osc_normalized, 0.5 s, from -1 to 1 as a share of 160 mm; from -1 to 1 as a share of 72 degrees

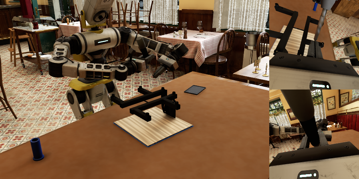R 468 25 353, -6 98 17, 100 6 1, 29. L 469 69 237, -21 -81 -54, -98 17 12, 2. Base. Camera 1385 -926 690, -69 63 -37, 69 73 -4

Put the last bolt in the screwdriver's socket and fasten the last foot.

[0.027, -0.004, 0.002, -0.002, 0.072, -0.162, 1.00, -0.005, 0.001, -0.002, 0.000, -0.072, 0.161, 1.00, 0.000, 0.000, 0.000]
